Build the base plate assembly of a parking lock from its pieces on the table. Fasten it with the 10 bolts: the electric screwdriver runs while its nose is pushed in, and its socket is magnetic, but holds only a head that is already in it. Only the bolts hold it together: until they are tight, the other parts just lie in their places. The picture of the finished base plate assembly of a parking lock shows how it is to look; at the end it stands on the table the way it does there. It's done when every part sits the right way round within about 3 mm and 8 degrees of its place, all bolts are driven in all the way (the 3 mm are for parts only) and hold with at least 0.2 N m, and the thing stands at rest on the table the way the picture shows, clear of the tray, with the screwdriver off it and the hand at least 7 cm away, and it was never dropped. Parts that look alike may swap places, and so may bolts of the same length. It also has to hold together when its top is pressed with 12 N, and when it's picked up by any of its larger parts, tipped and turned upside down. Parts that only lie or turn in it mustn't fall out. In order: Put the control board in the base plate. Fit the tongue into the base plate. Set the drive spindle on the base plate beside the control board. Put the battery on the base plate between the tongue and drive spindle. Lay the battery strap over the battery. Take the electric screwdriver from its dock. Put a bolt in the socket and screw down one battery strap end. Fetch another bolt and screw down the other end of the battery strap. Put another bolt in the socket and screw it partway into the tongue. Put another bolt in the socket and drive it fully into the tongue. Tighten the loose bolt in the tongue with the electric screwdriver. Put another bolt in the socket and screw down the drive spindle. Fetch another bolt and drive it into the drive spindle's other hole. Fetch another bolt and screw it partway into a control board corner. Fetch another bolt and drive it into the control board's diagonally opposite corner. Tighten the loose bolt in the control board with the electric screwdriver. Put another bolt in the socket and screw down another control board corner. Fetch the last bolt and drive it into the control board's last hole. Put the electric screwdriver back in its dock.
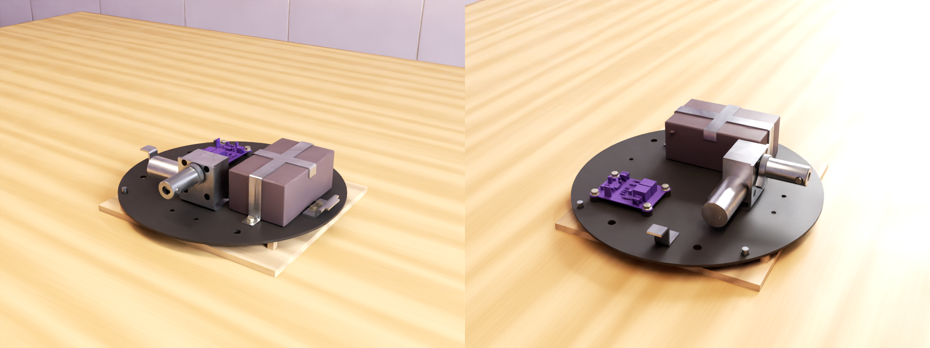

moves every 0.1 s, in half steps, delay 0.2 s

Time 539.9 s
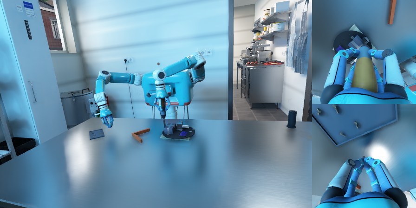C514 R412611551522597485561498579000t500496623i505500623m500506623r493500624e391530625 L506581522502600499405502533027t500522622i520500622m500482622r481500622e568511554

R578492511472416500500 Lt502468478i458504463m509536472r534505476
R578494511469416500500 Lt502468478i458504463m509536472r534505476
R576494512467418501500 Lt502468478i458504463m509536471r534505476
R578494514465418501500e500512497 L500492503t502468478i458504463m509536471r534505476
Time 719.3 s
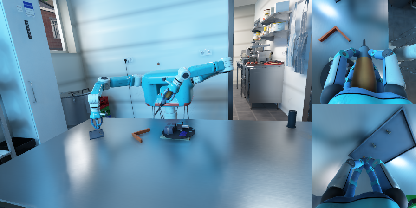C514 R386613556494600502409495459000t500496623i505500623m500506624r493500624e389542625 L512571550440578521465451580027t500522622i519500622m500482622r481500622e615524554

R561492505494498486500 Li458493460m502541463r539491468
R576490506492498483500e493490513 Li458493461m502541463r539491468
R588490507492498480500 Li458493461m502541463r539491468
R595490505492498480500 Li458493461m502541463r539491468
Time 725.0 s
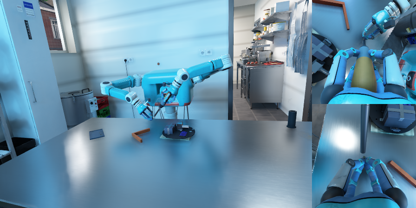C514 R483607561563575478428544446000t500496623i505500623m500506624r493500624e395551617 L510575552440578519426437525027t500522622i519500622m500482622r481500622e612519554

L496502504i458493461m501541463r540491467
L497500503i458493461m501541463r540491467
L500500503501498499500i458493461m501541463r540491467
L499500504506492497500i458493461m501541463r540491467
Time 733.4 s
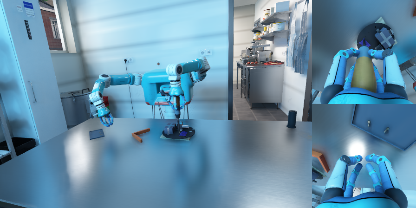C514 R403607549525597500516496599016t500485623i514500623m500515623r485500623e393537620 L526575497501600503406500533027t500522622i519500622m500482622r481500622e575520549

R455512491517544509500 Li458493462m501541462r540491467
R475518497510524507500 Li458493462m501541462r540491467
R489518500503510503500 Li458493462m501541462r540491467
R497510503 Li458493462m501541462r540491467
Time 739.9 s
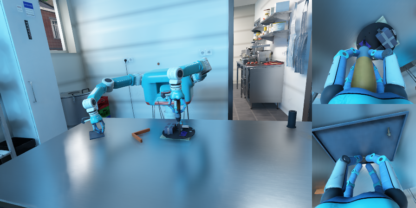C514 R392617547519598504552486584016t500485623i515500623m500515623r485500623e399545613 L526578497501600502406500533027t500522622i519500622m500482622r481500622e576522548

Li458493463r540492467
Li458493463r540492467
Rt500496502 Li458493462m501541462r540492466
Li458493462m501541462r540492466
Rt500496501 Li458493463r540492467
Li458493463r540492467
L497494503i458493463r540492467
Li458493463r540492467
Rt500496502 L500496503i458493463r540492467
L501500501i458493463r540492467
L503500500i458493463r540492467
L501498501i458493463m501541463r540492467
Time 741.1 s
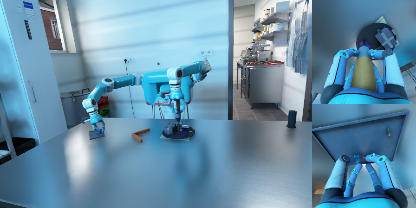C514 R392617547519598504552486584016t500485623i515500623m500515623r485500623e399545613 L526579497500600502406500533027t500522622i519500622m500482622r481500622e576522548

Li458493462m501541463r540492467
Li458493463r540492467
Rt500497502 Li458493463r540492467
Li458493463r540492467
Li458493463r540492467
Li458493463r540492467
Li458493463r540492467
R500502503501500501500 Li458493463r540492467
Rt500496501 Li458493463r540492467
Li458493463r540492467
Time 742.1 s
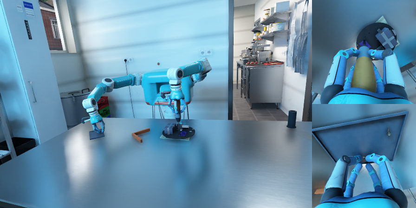C514 R392617547519598504552486584016t500485623i515500623m500515623r485500623e399545613 L526579497500600502406500533027t500522622i519500622m500482622r481500622e576522548

Li458493463r540492467
Li458493463r540492467
Li458493463r540492467
Li458493463r540492467
Li458493463r540492467
Li458493463r540492467
Li458493463r540492467
Li458493463r540492467
Li458493463r540492467
Li458493463r540492467
Rt500497502 Li458493463r540492467
Li458493463r540492467
Li458493463r540492467
Li458493463r540492467
Li458493463r540492467
Li458493463r540492467
Li458493463r540492467
Li458493463r540492467
Li458493463r540492467
Li458493463r540492467
Rt500496501 Li458493463r540492467
Li458493463r540492467
Li458493463r540492467
Li458493463r540492467
Rt500497501 Li458493463r540492467
Li458493463r540492467
Li458493463r540492467
Li458493463r540492467
Li458493463r540492467
Li458493463r540492467
L500496500i458493463r540492467
L500492500i458493463r540492467
L499492501i458493462m500541462r540492466
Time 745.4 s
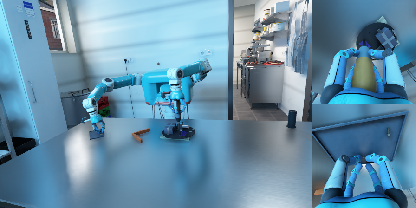C514 R392617547519598505552486584016t500485623i515500623m500515623r485500623e399545613 L526579497501600502406500533027t500522622i519500622m500482622r481500622e576522548

Rt500497502 Li458493463r540492467
Li458493462r540492466
L500494500i458493463r540492467
Rt500497502 L500498500i458493463r540492467
L500500503i458493463r540492467
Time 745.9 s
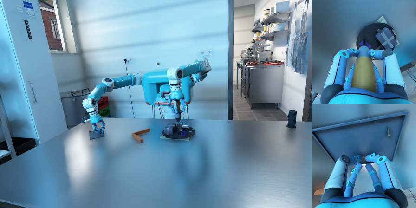C514 R392617547519598505552486584016t500485623i515500623m500515623r485500623e399545613 L526578497501600502406500533027t500522622i519500622m500482622r481500622e576522548

L500500503i458493463r540492467
Rt500497501 Li458493463r540492467
Li458493463m500541463r540492467
Li458493463r540492467
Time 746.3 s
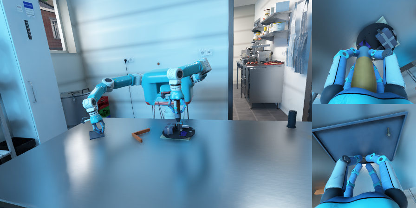C514 R392617547519598505552486584016t500485623i515500623m500515623r485500623e399545613 L526579497501600502406500533027t500522622i519500622m500482622r481500622e576522548

Li458493463r540492467
Li458493463r540492467
Li458493463r540492467
Li458493463r540492467
Li458493463r540492467
Li458493463r540492467
Li458493463r540492467
Li458493463r540492467
Li458493463r540492467
Li458493463r540492467
Li458493463r540492467
Li458493463r540492467
Li458493463r540492467
Rt500497501 Li458493463r540492467
Li458493463r540492467
Rt500504501i495500500m500495500r506500500 Li458493463r540492467
R500502503t500505500 L501502501i458493463r540492467
R500504503t500505500i495500500m500495500 L501506501i458493463r540492467
R500504503t500506500i495500500m500494500r506500500 L501508501i458493463r540492467
R499502501i495500500m500495500r506500499 Li458493463r540492467
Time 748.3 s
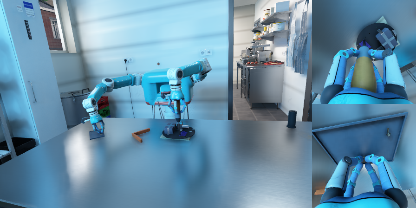C514 R392618547519598504553486584007t500490623i511500623m500511623r490500624e399545613 L526579497500600502406500533027t500522622i519500622m500482622r481500622e576522548

Rt500505500i495500500m500494499r506500499 L499506501i458493463r540492467
Rt500504500i494500500m500494499r506500499 Li458493463r540492467
R500504503t500505497i493500496m500491495r510500495 L500506503i458493463r540492467
R500502503t500511494i485500491m500483490r518500490 Li458493463r540492467
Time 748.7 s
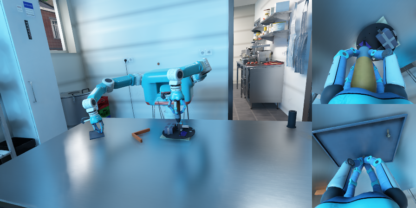C514 R392617546519598504553486584000t500494624i506500624m500508625r492500625e400545612 L526580497500600502406500533027t500522622i519500622m500482622r481500622e576522548

R501498501t500516490i479500485m500476484r525500483 L501506501i458493463r540492467
R501492501 Li458493463r540492467
R501484501 L501506501i458493463m500541464r540492467
R501478501r524500484 Li458493463r540492467
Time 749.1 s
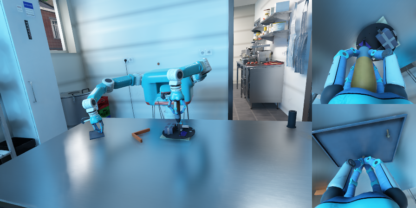C514 R392617547519598505552486584000t500496623i505500623m500506624r493500624e399545612 L526580497500600502406500533027t500522622i519500622m500482622r481500622e576522548

R500476500 Li458493463r540492467
R499478501 Li458493463r540492467
Li458493463m500541463r540492467
R501494501 L500506503i458493463r540492467
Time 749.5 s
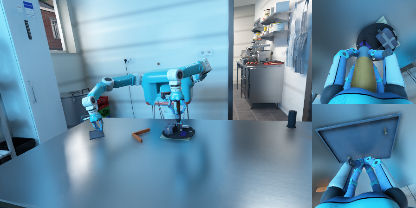C514 R391613547519598505552486584000t500496623i505500623m500506624r493500624e399543613 L526580497500600502406500533027t500522622i519500622m500482622r481500622e576522548

Li458493463r540492467
L501504501i458493463r540492467
L501502501i458493463m500541464r540492467
L501498501i458493463r540492467
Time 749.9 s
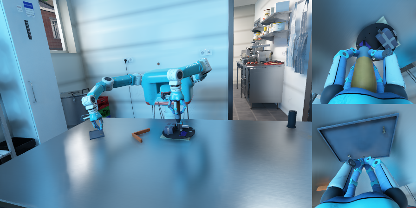C514 R392613547519598505552486584000t500496623i505500623m500506624r493500624e399542613 L526580497500600502406500533027t500522622i519500622m500482622r481500622e576522548

L501496501i458493463r540492467
L501494501i458493463m500541463r540492466
Li458493463r540492467
L499498501i458493463r540492467
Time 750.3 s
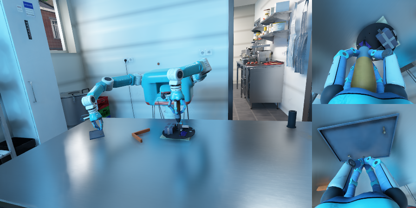C514 R392613547519598505552486584000t500496623i505500623m500506624r493500624e399542613 L526579497501600502406500533027t500522622i519500622m500482622r481500622e576522548

Li458493463r540492467
Li458493463r540492467
Li458493463r540492467
Li458493463r540492467
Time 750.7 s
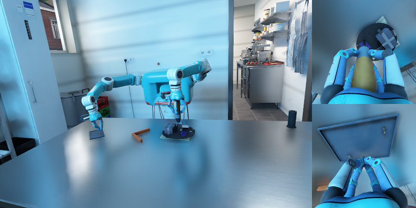C514 R391613547519598505552486584000t500496623i505500623m500506624r493500624e399542613 L526579497501600502406500533027t500522622i519500622m500482622r481500622e576522548

Li458493463r540492467
Li458493463r540492467
Li458493463r540492467
Li458493463r540492467
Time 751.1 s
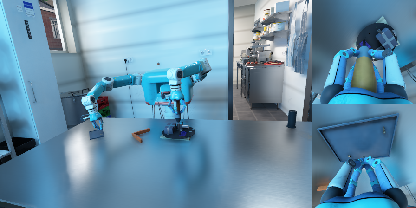C514 R391613547519598505552486584000t500496623i505500623m500506624r493500624e399542613 L526579497501600502406500533027t500522622i519500622m500482622r481500622e576522548

Li458493463r540492467
Li458493463r540492467
Li458493463r540492467
Li458493463r540492467
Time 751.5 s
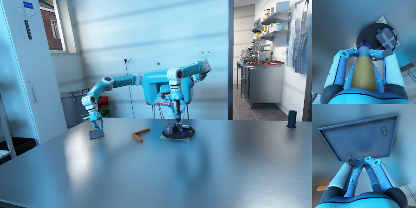C514 R391613547519598505552486584000t500496623i505500623m500506624r493500624e399542613 L526579497501600502406500533027t500522622i519500622m500482622r481500622e576522548

Li458493463r540492467
Li458493463r540492467
Li458493463r540492467
Li459493463r540492467
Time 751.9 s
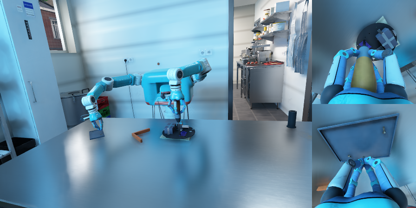C514 R392613547519598505552486584000t500496623i505500623m500506624r493500624e399542613 L526579497501600502406500533027t500522622i519500622m500482622r481500622e576522548

Li459493463r540492467
Li458493463r540492467
Li458493463r540492467
Li459493463r540492467
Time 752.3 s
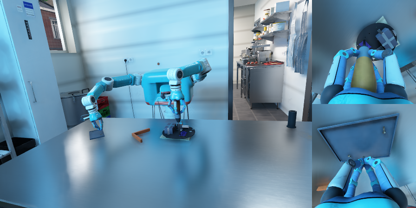C514 R392613547519598505552486584000t500496623i505500623m500506624r493500624e399542613 L526579497501600502406500533027t500522622i519500622m500482622r481500622e576522548

Li459493463r540492467
Li459493463r540492467
Li459493463r540492467
Li459493463r540492467
Li459493463r540492467
Li459493463r540492467
Li459493463r540492467
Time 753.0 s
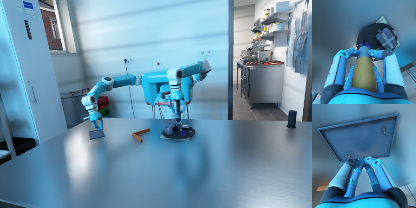C514 R392613547519598505552486584000t500496623i505500623m500506624r493500624e399542613 L526579497501600502406500533027t500522622i519500622m500482622r481500622e576522548

Li459493463r540492467
Li459493463r540492467
Li459493463r540492467
Li459493463r540492467
Li459493463r540492467
Li459493463r540492467
Li459493463r540492467
Li459493463r540492467
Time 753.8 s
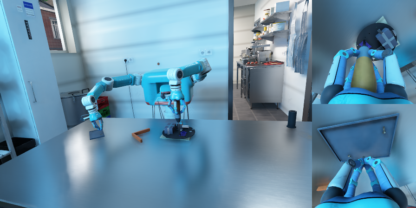C514 R392613547519598505552486584000t500496623i505500623m500506624r493500624e399542613 L526579497501600502406500533027t500522622i519500622m500482622r481500622e576522548

Li459493463r540492467
Li459493463r540492467
Li459493463r540492467
Li459493463r540492467
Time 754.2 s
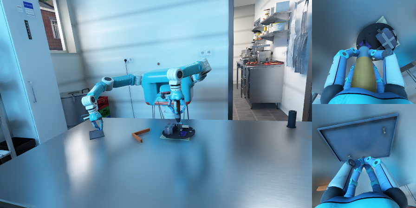C514 R392613547519598505552486584000t500496623i505500623m500506624r493500624e399542613 L526579497501600502406500533027t500522622i519500622m500482622r481500622e576522548

Li459493463r540492467
Li459493463r540492467
Li459493463m500541464r540492467
Li459493463r540492467
Li459493463r540492466
Li459493463m500541463r540492466
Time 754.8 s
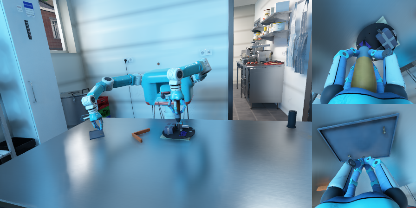C514 R392613547519598505552486584000t500496623i505500623m500506624r493500624e399542613 L526579497501600502406500533027t500522622i519500622m500482622r481500622e576522548

Li459493463r540492466
Li459493463r540492466
Li459493463m500541464r540492467
Li459493463r540492467
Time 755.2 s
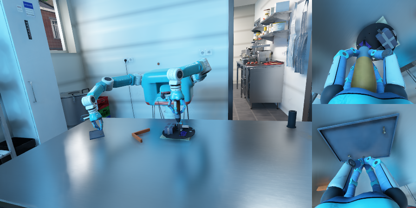C514 R392613547519598505552486584000t500496623i505500623m500506624r493500624e399542613 L526579497501600502406500533027t500522622i519500622m500482622r481500622e576522548

L500494500i459493463r540492466
L500492500i459493463m500541463r540492466
L499486501i459493463r540492466
L499480501i459493462r540492466
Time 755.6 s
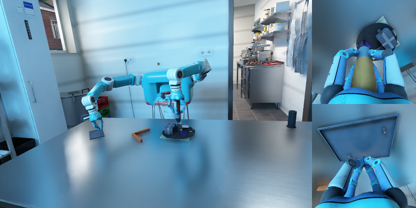C514 R392613547519598505552486584000t500496623i505500623m500506624r493500624e399542613 L526579497501600503406500533027t500522622i519500622m500482622r481500622e575522548

L497474500i459493463r540492466
R504496501499498499500 L499480501i459493463r540492466
R517496503494486497500 Li459493463r540492466
R534494506489474494500 L500492503i459493463r540492466
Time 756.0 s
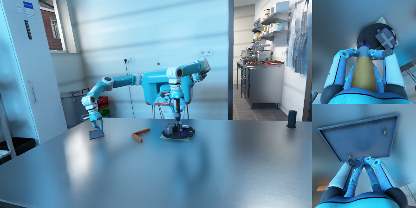C514 R392613547519598505552486584000t500496623i505500623m500506624r493500624e399542613 L525576496501600502406500533027t500522622i519500622m500482622r481500622e574521549

R554492509483458491500 Li459493463r540492466
R571490512479446490500 Li459493463r540492466
R582492515476436490500 Li459493463r540492466
R586490516472432488500 Li459493463r540492466
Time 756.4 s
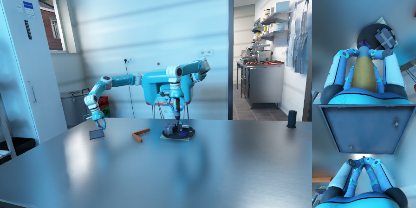C514 R401612548523597500529493595000t500496623i505500623m500506624r493500624e394540619 L525576496501600502406500533027t500522622i519500622m500482622r481500622e574521549

R589492516470430487500 Li459493463r540492466
R588492515469430488500 L500490503i459493463r540492466
R588492515466430491500 L500476500i459493463r540492466
R588492515465432493500e494506508 L497462506500498503500i459493463r540492466
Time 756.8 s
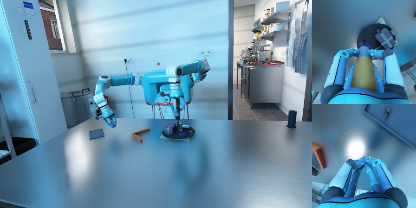C514 R420611551533594495478513597000t500496623i505500623m500506624r493500625e390540623 L525576496501600502406500533027t500522622i519500622m500482622r481500622e574521549

R589494519463432494500 L494454520501498507500i459493463r540492466
R590492518460434494500 L494460540504500513500i459493463r540492466
R590490515460434494500 L491478565505500523500i459493463r540492466
R592490517459436495500 L489496586508500531500i459493463r540492466
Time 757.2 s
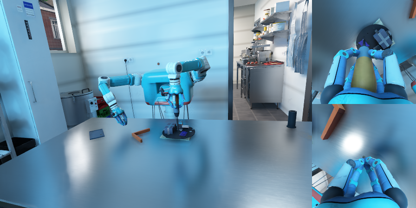C514 R443609555543589488432541560000t500496623i505500623m500506624r493500625e389542625 L524568500495600504406494533027t500522622i519500622m500482622r481500622e578517550

R593490518455436497500 L486502597511500534500i459493463r540492466
R590492518453438498500 L483502600511498534500i459493463r540492466e583498511
R589492516452440500500e513516482 L483504600510498533500i459493463r540492466
R586492514452442500500 L485504599510500533500i459493463r540492466
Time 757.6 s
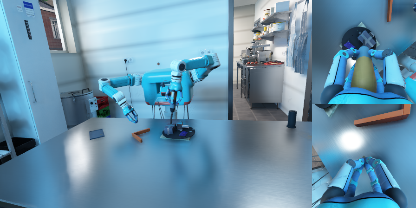C514 R463608558553583482416554505000t500496623i505500623m500506624r493500625e391547623 L520569520472595510410470531027t500522622i519500622m500482622r481500622e598515551

R576492512458448500500 L486502600511500534500i459493463r540492466
R562494512466458500500 L485500599510498533500i459493463r540492466
R545494509475470500500 L486504586508500528500i459493463r540492466e541510510
R530496505483480500500 L487510566508500523500i459493463r540492466
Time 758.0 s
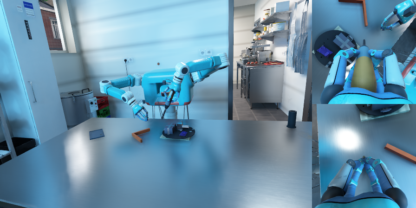C514 R478607561560577479423549460000t500496623i505500623m500506624r493500625e394550619 L516570540452586515418450528027t500522622i519500622m500482622r481500622e612517554

R514498503492490500500 L485516539506500514500i459493463r540492466
L487518518i459493463r540492466
Li459493463r540492466
L499498504i459493463r540492466
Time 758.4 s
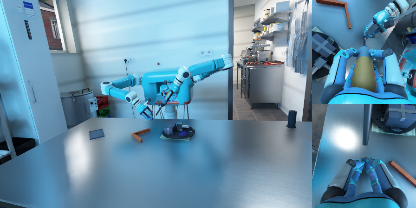C514 R484607562563575479429544445000t500496623i505500623m500506624r493500625e395551617 L513573551441578519426438526027t500522622i519500622m500482622r481500622e614520554

Li459493463r540492466
L501496501i459493463r540492466
Li459493463r540492466
Li459493463r540492466
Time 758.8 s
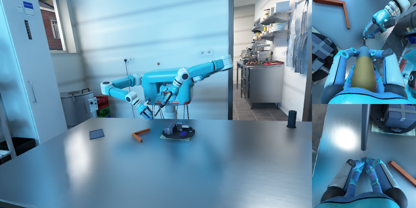C514 R483606562563575479429544446000t500496623i505500623m500506624r493500625e395551617 L512574552441578519426438526027t500522622i519500622m500482622r482500622e614520554

Li459493463r540492466
Li459493463r540492466
Li459493463r540492466
Li459493463r540492466
Li459493463r540492466
Li459493463r540492466
Li459493463r540492466
Li459493463r540492466
Li459493463r540492466
R501496501 Li459493463r540492466
Li459493463r540492466
Li459493463r540492466
Li459493463r540492466
Li459493463r540492466
Li459493463r540492466
Li459493463r540492466
Li459493463r540492466
Li459493463r540492466
Li459493463r540492466
Lt500473483i459493463r540492466
L497498503i459493463r540492466
L493502504i459493463m500541464r540492466
L489504506i459493463r540492466
L489504506i459493463r540492467
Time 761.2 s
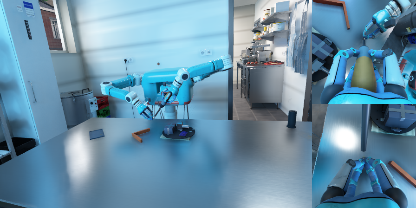C514 R484606562563575479429544446000t500496623i505500623m500506624r493500625e395551617 L511575552441578519426438525027t500522622i519500622m500482622r482500622e613520554

R500496503 L491504506i459493463r540492466
L496502504i459493463r540492466
L499500504i459493463r540492466
L499500504i459493463r540492466
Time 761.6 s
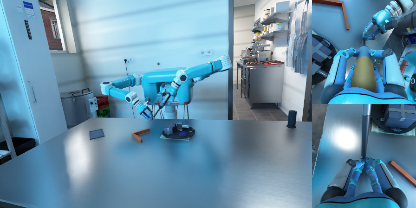C514 R483606562563575479429544446000t500496623i505500623m500506624r493500625e395551617 L509576553441578519426438526027t500522622i519500622m500482622r482500622e611520553

L497500503503494500500i459493463r540492466
L497500503507488499500i459493463r540492466
L499498504517476495500i459493463r540492466
L501496504530460490500i459493463r540492466
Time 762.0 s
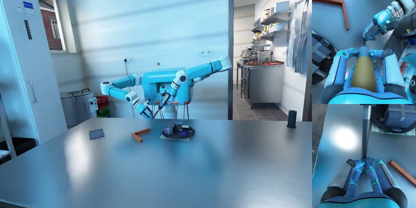C514 R483606562562575479428544446000t500496623i505500623m500506624r493500625e395551617 L509577553440578518424438518027t500522622i519500622m500482622r482500622e611520553

L500494503535452488500i459493463r540492466e491476506
L500494503535450488500i459493463r540492466
L499494504535450488500i459493463m500541463r540492466
L500496503535448488500i459493463r540492466
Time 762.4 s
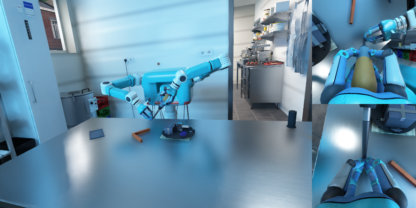C514 R483606562562575479429544446000t500496623i505500623m500506624r493500625e395551617 L509577553441579517420446473027t500522622i519500622m500482622r482500622e609516554

L499496501537446486500i459493463r540492466
L500494503538446488500i459493463m500541464r540492466
L500494503540446486500i459493463r540492466
L500494503540444486500i459493463r540492466e486474508
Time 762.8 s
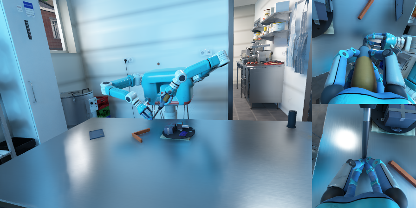C514 R483606562562575479429544446000t500496623i505500623m500506624r493500624e395551617 L508577554442580516433464435027t500522622i519500622m500482622r482500622e607511555

L500494503517476495500i459493463m500541463r540492466
L501496501483522505500i459493463r540492466
L503498500465548512500i459493463r540492466
L501498501460556514500i459493463r540492467
